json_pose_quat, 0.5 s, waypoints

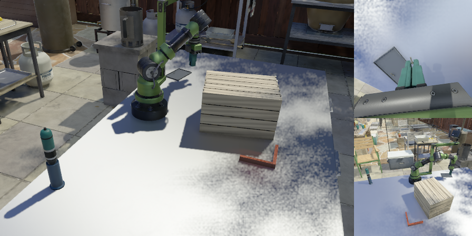R 60 464 85, -1 0 -100, 77 -63 0, 6. Camera 542 -1176 745, -28 81 -51, 94 34 3
{"arm": {"position": [0.060, 0.464, 0.085], "rotation": [0.000, -0.904, -0.428, 0.003], "gripper": 0.006}}

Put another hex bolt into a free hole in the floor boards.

{"arm": {"position": [0.151, 0.460, 0.117], "rotation": [0.001, -0.992, -0.129, 0.000], "gripper": 0.000}}
